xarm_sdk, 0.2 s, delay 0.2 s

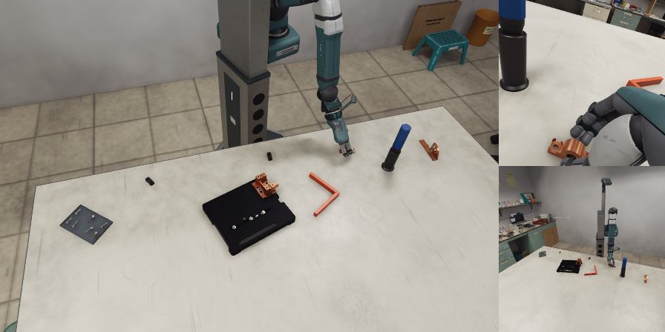R 37 -554 22, 36 -21 -91, -59 -81 -4, 26, tips 15 26 124, 24 67 125, 7 67 125. Base. Camera -814 -1145 1047, 36 54 -76, 84 -55 0
arm.set_servo_cartesian([36.6, -553.8, 21.9, -177.4, -24.6, -37.1])
arm.set_gripper_position(229)
arm.move_thumb(15.3, 26.3, 124.3)
arm.move_index(23.6, 67.1, 125.1)
arm.move_middle(6.7, 67.1, 125.0)
base.move(0.0, 0.0, 0.0)

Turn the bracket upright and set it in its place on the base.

arm.set_servo_cartesian([30.1, -549.8, 37.5, -177.4, -24.6, -37.9])
arm.set_gripper_position(232)
arm.move_thumb(15.0, 26.0, 124.4)
arm.move_index(23.6, 67.9, 125.2)
arm.move_middle(6.6, 67.5, 125.0)
base.move(0.2, 0.0, 0.0)
